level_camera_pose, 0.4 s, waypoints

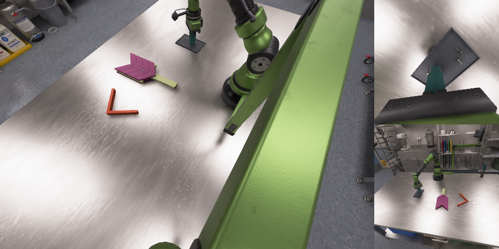R 29 501 720, 0 100 0, -29 0 96, 0. Camera 1282, 0 92 40, 100 0 0
R507625430500600500471500596000

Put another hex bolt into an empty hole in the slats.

R507626431500600500471500596004
